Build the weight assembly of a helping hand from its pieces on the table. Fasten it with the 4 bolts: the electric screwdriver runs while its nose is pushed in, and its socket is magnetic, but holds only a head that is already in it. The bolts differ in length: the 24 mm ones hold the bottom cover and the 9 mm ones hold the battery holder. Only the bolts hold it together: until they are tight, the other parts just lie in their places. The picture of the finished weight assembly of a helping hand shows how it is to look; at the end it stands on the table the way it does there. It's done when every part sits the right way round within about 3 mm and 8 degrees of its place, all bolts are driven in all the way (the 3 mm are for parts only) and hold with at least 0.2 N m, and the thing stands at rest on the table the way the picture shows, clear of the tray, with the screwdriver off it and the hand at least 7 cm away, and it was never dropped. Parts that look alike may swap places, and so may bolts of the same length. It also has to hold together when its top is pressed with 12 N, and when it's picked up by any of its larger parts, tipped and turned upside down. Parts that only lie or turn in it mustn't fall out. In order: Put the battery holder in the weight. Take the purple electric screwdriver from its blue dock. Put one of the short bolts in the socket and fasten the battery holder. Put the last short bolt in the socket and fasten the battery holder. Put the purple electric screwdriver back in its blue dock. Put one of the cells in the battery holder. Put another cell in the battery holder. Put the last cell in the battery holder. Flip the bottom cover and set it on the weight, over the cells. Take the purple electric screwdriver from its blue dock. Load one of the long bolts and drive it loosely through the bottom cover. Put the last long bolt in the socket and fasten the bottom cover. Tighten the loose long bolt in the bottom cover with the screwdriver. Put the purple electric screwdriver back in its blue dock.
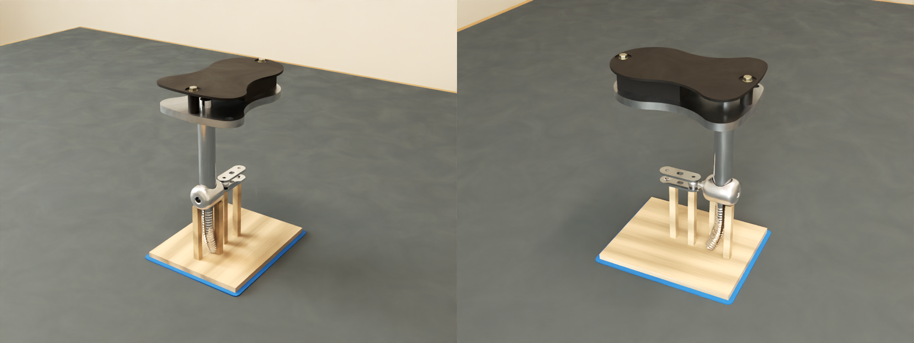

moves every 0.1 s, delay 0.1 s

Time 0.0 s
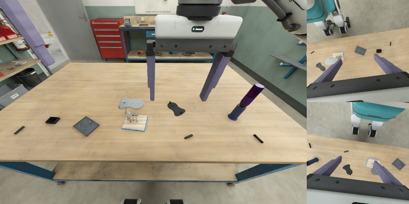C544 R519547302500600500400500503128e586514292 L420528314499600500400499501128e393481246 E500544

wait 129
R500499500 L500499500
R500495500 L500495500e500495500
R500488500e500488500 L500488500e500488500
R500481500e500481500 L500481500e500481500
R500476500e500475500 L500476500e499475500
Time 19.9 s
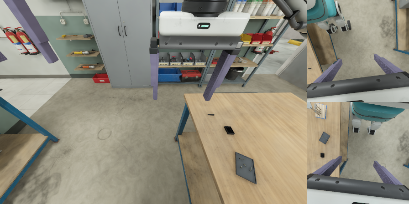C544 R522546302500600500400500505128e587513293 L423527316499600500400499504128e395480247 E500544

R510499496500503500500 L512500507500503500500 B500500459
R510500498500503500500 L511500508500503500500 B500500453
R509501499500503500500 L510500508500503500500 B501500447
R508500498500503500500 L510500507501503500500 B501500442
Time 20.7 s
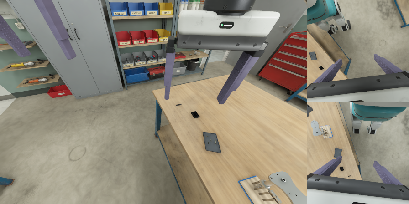C544 R529546300500600500401500513128e593513291 L432526322499600500401499512128e401478252 E500544

R505500498500502500500 L507500503500502500500 B500500423
R504500499 L505500503e499505506 B500500421
R504499499500501500500 L504500503501501500500 B500500419
R503500499 L503500502 B500500418
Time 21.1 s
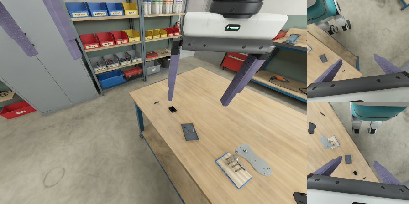C544 R531546299500600500401500516128e595513290 L434527324499600500401499514128e402479255 E500544

R502500499500501500500 L503499501500501500500e500503503 B500500418
R501500499 L502500501 B500500418
B500500419
L499500499 B500500420
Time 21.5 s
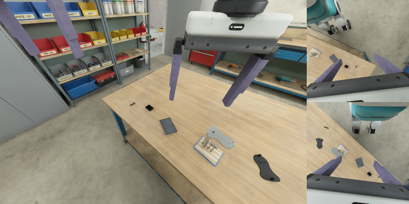C544 R532546299500600500401500517128e596513290 L435527325499600500401499516128e402480257 E500544

R499500500 L498500498 B500500422
R497500501500499500500 L497500498501499500500 B500500426
R496500502500498499500 L495500497e499496493 B500500429
R495500501 L494500496500498500500 B500500433
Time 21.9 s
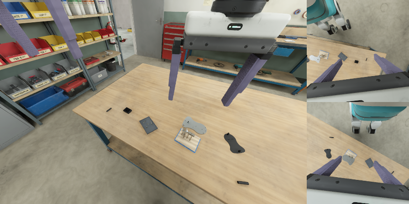C544 R531546299500600500401500516128e596513289 L434527324498600500401498515128e401480256 E500544

R495500501500499500500 L494499496e499496493 B500500437
R494500502500498500500 L493500496500498500500 B500500442
R494500502500498500500 L492500495 B500500448
R493500502500498500500 L491500494500498499500 B500500454
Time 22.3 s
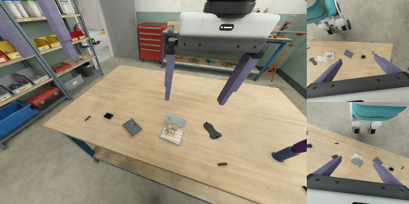C544 R529546300500600500401500513128e594513290 L431527322498600500401498512128e401479254 E500544

R492499502500497500500 L490500493500497499500 B500500459
R492500502500497500500 L490500493500497500500 B500500465
R491500502500497500500 L490500493500497500500e496499491 B500500473
R490500502500497500500 L489500493500497500500 B500500480
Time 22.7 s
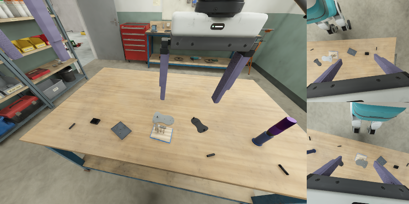C544 R526546301500600500400500510128e592513290 L427527319499600500400499508128e398479252 E500544

R490500502500497500500 L488500492500497500500 B500500486
R490500503500497500500 L488500491500497500500
R490500502500497500500 L489500491500497500500
R492500501 L490500493500498500500
